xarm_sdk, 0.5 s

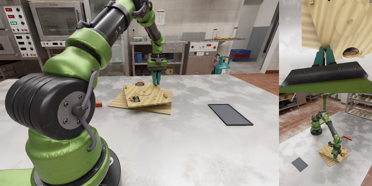R 502 -234 59, 0 0 -100, -11 99 0, 11. Camera -174 -122 314, 90 -2 -43, -3 -100 -1
arm.set_servo_cartesian([502.1, -234.1, 58.6, -179.9, 0.1, -173.9])
arm.set_gripper_position(100)

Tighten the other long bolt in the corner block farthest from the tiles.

arm.set_servo_cartesian([503.6, -237.2, 58.2, -179.7, -0.3, -128.4])
